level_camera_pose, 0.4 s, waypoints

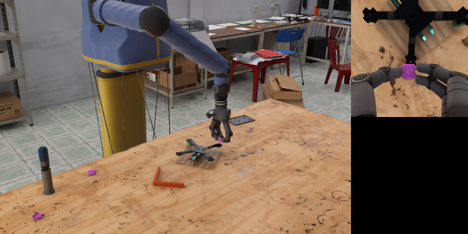R 229 823 1699, 5 99 -12, -41 13 90, 29, tips 0 -27 159, 15 24 160, -15 24 160. Base. Camera 893, 0 38 93, 100 0 0
R557706675505599488459513590029t500500500i500500500m500500500 B500500500

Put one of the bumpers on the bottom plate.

R553709674509597477461525588014t500504498i500497499m500497499
